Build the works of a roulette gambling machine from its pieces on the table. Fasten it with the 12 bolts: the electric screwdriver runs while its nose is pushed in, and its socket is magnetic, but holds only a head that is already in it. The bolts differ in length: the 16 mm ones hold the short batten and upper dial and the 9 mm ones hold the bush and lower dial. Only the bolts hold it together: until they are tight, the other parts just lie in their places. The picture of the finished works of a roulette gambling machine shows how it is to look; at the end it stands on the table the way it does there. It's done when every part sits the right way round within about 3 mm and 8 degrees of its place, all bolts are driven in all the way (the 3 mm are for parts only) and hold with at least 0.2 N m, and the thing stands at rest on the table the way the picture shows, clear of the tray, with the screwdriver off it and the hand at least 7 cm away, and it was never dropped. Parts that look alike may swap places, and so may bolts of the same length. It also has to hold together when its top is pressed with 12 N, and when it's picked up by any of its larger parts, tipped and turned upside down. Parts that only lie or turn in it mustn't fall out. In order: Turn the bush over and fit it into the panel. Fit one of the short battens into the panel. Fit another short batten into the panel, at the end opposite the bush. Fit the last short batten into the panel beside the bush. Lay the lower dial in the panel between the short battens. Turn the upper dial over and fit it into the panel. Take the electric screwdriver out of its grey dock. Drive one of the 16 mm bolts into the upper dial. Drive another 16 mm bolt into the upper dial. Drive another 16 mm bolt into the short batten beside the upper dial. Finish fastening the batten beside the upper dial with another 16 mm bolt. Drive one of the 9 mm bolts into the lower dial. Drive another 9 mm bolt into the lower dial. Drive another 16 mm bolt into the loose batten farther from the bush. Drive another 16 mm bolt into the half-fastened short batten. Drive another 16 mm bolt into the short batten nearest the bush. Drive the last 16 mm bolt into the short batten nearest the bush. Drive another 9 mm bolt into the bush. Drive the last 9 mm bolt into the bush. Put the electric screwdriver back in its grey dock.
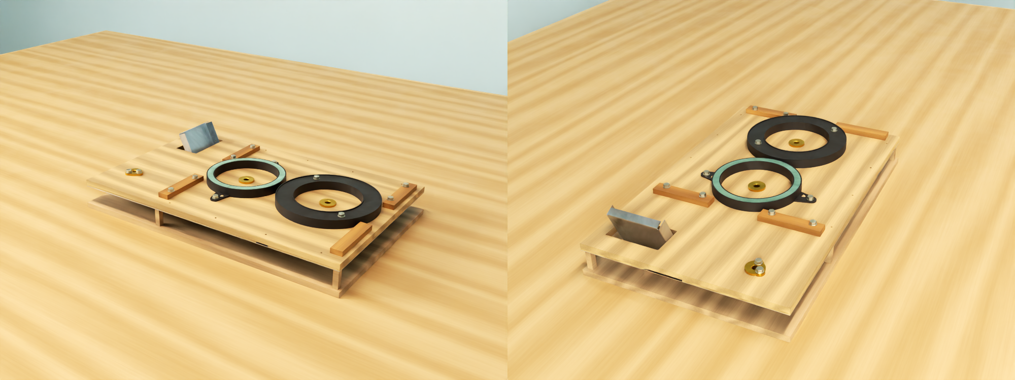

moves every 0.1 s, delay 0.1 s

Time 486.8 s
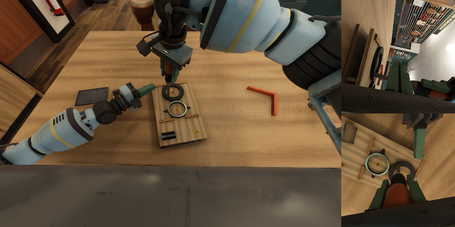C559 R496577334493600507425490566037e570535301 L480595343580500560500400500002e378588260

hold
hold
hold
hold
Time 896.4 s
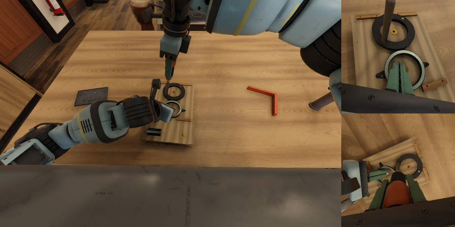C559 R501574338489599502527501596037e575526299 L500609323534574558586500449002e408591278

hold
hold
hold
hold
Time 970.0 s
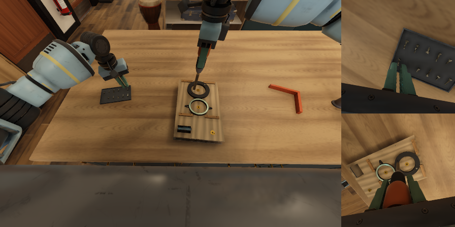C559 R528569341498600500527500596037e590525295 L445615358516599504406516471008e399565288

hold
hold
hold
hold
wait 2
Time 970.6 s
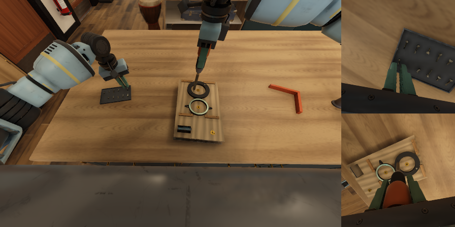C559 R528569341498600500527500596037e590525295 L445615357516599504406516471008e399565288

hold
hold
hold
hold
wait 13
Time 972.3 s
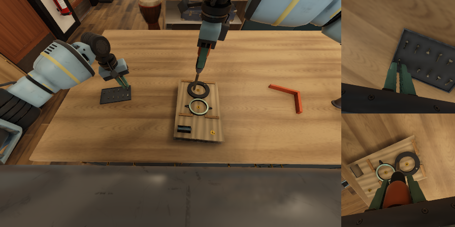C559 R528569341498600500527500596037e590525295 L445615358516599504406516471008e399565288

hold
hold
hold
hold
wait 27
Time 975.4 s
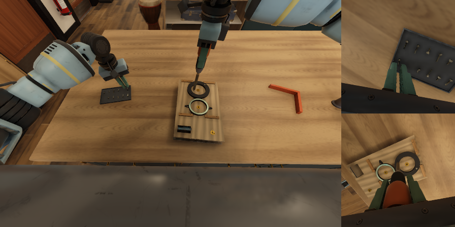C559 R528569341498600500527500596037e590525295 L445615358516599504406516471008e399565288

hold
hold
hold
hold
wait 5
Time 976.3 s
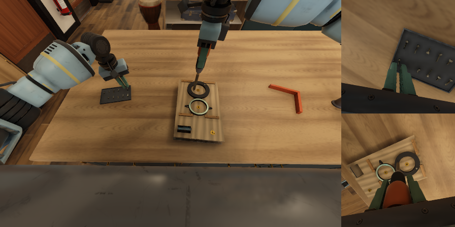C559 R528569341498600500527500596037e590525295 L445615358516599504406516471008e399565288

hold
hold
hold
hold
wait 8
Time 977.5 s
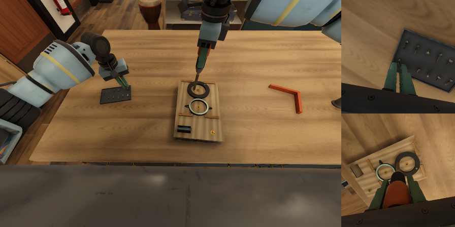C559 R528569341498600500527500596037e590525295 L445615358516599504406516471008e399565288

hold
hold
hold
hold
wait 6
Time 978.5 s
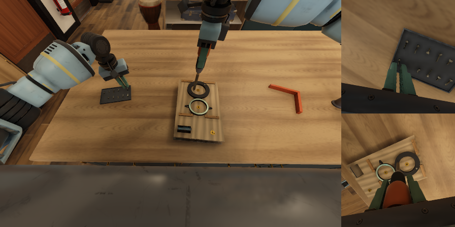C559 R528569341498600500527500596037e590525295 L445615358516599504406516471008e399565288

hold
hold
hold
hold
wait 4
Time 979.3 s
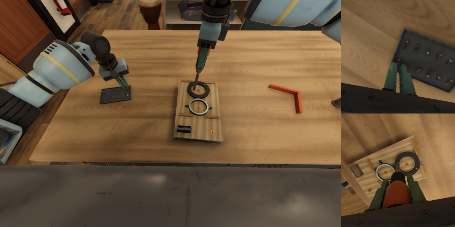C559 R528569341498600500527500596037e590525295 L445615358516599504406516471008e399565288

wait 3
L500501500
R499500499 L501503501
R498502499 L501505501
R497504499 L502505501500499500500
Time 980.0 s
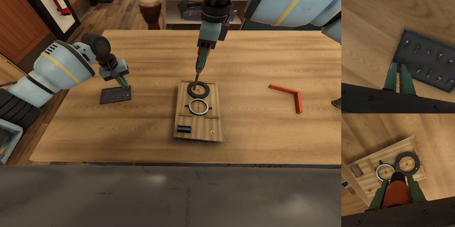C559 R527570341498600500527500596037e590525295 L445616358516599504406517471008e399566288

R497504499 L502506500
R498503500 L502507500
R498502500 L501507501
hold
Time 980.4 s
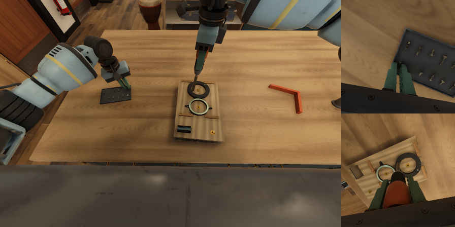C559 R526571341498600500527500596037e589526296 L446619358516599505406516470008e400567288

hold
hold
hold
hold
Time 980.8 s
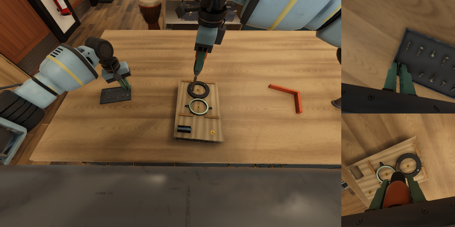C559 R526572341498600500527500596037e589526296 L446619358516599504406516470008e400567288

L500502500500500500503
L500502501500500500503
L500503500500500500497
hold
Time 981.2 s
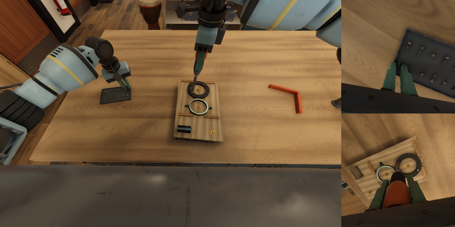C559 R526572341498600500527500596037e589526296 L446619358516599504406516470005e400567288

L500502500
hold
hold
L498502500
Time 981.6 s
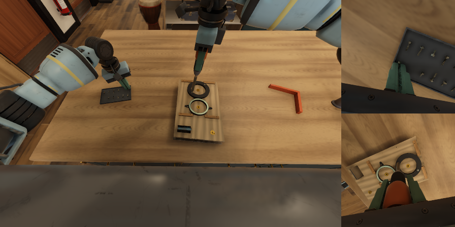C559 R526572341498600500527500596037e589526296 L446619358516599504406517470004e400567288

L497502500500500502500
L496503500498500507500e504494505
Re501497499 L496504500497500510500
L496504499497500511500e513494508
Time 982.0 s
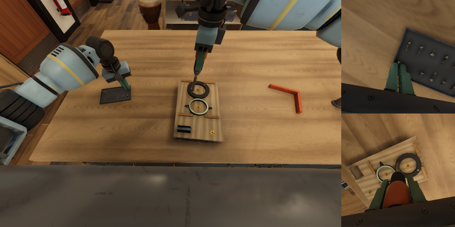C559 R526572341498600500527500596037e589526296 L446619358510599503405511470005e402564290

L496504499497500510500
L496506499498499506495
hold
hold
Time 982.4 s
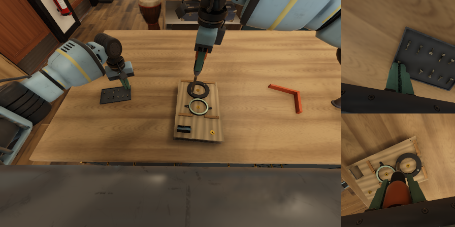C559 R526572341498600500527500596037e589526296 L445619358501600500405501470000e405564292

hold
L500501501500500500500
hold
hold
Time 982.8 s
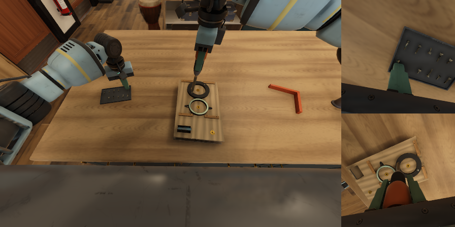C559 R526572341498600500527500596037e589526296 L445619359501600500405501470000e406564292

hold
hold
hold
L500501500500500500514
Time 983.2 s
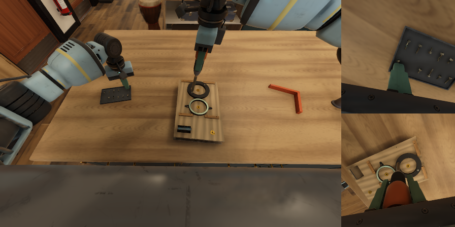C559 R526572341498600500527500596037e589526296 L445619359501600500405501470000e406564292

L500501500500500500509
hold
hold
hold
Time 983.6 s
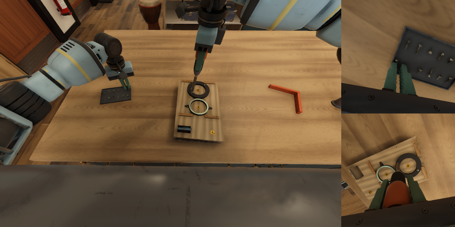C559 R526572341498600500527500596037e589526296 L445619359501600500405501470008e406564292

L499499499501500497500
L499497499502500493500
L499495499503500491500
L500494499503500490500
